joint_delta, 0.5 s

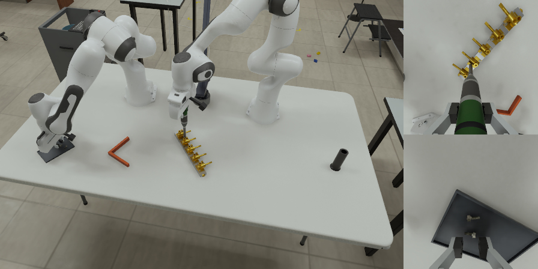R joints 23 43 -48 129 62 35 22, 493 -619 26, 0 0 -100, 100 -7 0, 21. L joints 1 -3 52 141 3 41 -52, 347 -20 210, 0 0 -100, 98 -22 0, 31. Camera 1295 226 1075, -69 -12 -72, -19 98 2

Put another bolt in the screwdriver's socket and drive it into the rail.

R540518458505530529763491 L499512501503486489511469
